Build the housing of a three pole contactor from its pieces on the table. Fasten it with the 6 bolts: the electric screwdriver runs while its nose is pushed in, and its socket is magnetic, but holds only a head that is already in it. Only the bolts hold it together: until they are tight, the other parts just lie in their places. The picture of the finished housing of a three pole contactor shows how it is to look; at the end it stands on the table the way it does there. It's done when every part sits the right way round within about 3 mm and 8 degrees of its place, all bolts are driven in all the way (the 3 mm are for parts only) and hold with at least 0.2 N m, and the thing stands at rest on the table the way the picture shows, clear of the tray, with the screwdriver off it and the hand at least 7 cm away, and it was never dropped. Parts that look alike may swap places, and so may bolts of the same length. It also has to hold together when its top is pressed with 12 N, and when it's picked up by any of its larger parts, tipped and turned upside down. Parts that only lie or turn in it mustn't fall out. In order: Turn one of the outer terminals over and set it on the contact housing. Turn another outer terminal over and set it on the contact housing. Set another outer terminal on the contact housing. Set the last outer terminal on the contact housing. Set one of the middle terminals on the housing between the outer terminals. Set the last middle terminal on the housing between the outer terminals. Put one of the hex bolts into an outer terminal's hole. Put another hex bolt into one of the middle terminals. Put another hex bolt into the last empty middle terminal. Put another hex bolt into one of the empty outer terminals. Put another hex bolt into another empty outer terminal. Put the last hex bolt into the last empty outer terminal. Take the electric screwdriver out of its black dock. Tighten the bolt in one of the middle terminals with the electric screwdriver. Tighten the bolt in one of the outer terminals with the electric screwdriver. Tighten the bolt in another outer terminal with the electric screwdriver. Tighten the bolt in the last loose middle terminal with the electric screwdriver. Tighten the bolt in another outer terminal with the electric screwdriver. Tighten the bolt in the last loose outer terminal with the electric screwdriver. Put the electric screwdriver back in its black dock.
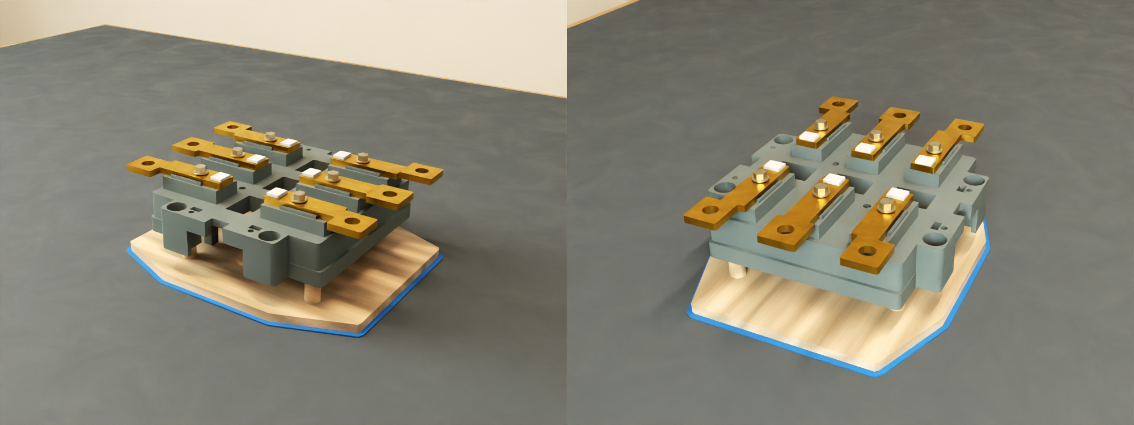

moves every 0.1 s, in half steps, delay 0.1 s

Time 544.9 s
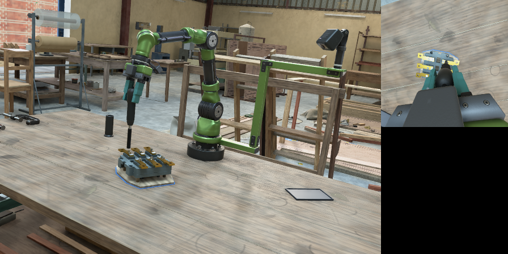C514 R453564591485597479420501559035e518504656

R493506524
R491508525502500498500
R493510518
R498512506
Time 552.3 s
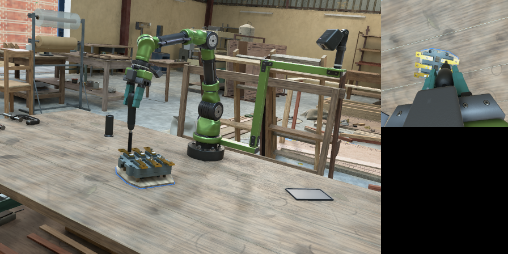C514 R454569592486597479420501559035e518504656

R500510500
hold
hold
R502508500
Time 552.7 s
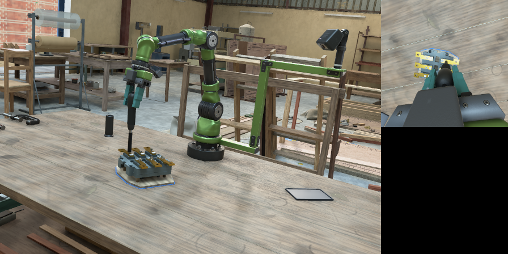C514 R454569592486597479420501559035e518504656

hold
R502508500
hold
R500510500
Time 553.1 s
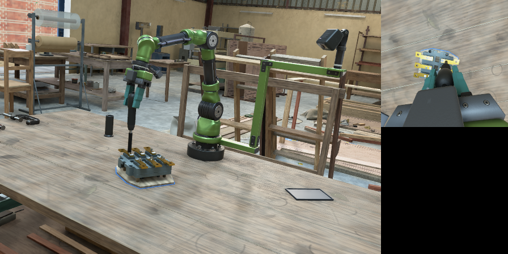C514 R454569592486597479420501559035e518504656

hold
hold
R500510500
hold
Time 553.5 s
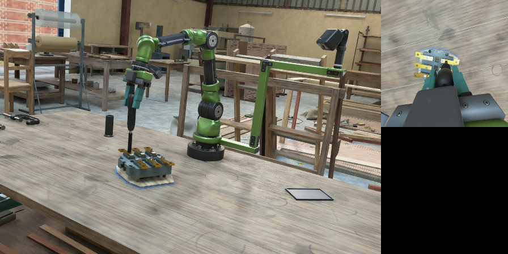C514 R454569592486597479420501559035e518504656

hold
hold
hold
R500510500
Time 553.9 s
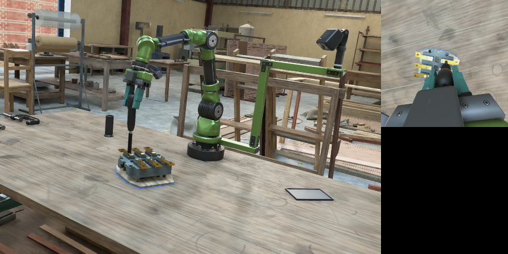C514 R454570592486597479420501559035e518504656

hold
hold
hold
R500510500
